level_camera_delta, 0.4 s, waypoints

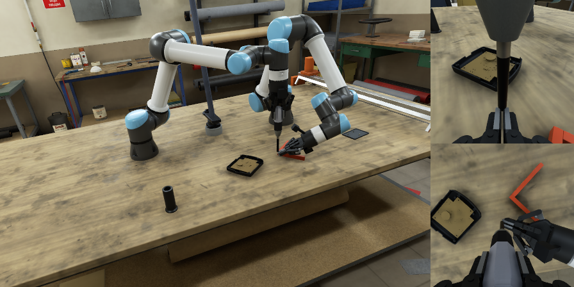R 229 440 1115, 0 100 0, 99 0 15, 31. L 253 627 1113, -88 47 8, 9 -1 100, 2. Camera 684, -4 45 89, 100 9 0

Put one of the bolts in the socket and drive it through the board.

R500500500500500500490 L500500500500501500512
